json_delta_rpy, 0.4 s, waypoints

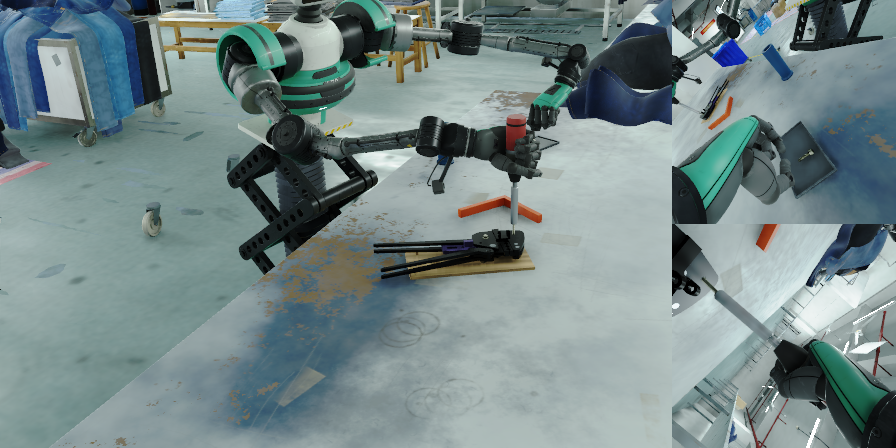R 842 -125 199, 100 -3 -9, 2 98 -18, 0, tips 37 65 102, 20 34 73, 5 32 73, -9 28 70, -21 27 69. L 507 443 41, -1 -3 -100, 25 97 -3, 2, tips 17 -34 106, 19 -60 108, 6 -43 74, -10 -40 66, -21 -39 60. Base. Camera 1503 -1266 720, -67 61 -43, 70 71 -9

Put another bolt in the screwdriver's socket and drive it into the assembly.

{"right": {"position": {"x": -0.7, "y": 1.6, "z": 0.3}, "rotation": {"roll": -0.2, "pitch": 0.2, "yaw": 0.0}, "thumb": {"thumb_x": -3.1, "thumb_y": 6.4, "thumb_z": -3.6}, "index": {"index_x": 2.2, "index_y": 10.0, "index_z": -20.9}, "middle": {"middle_x": -0.2, "middle_y": 10.1, "middle_z": -17.9}, "ring": {"ring_x": -2.0, "ring_y": 12.1, "ring_z": -19.9}, "little": {"little_x": -1.7, "little_y": 13.1, "little_z": -20.9}}, "left": {"position": {"x": -0.3, "y": 0.0, "z": 0.2}, "thumb": {"thumb_x": -0.1, "thumb_y": -0.1, "thumb_z": 0.0}, "index": {"index_x": -0.1, "index_y": 0.0, "index_z": 0.0}, "middle": {"middle_x": 0.0, "middle_y": -0.1, "middle_z": 0.2}, "ring": {"ring_x": 0.2, "ring_y": -0.1, "ring_z": -0.7}, "little": {"little_x": 0.2, "little_y": 0.0, "little_z": 0.1}}, "base": {"forward": 0.1, "left": -0.2, "turn_left": 0.0}}
